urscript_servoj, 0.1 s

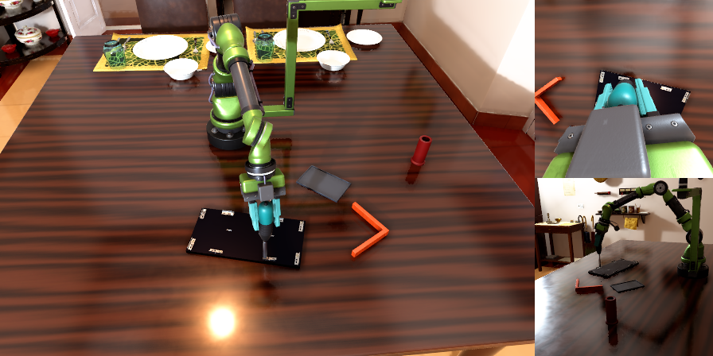R joints -5 31 6 83 -19 54 -11, 549 85 165, 35 5 -94, 15 -99 1, 40. Camera 1111 41 865, -71 6 -70, 9 100 0
servoj([-0.0829, 0.5406, 0.1029, 1.4435, -0.3276, 0.9349, -0.1924])
rq_move(148)

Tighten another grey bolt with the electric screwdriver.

servoj([-0.0806, 0.5369, 0.1051, 1.4460, -0.3259, 0.9371, -0.1947])
rq_move(175)
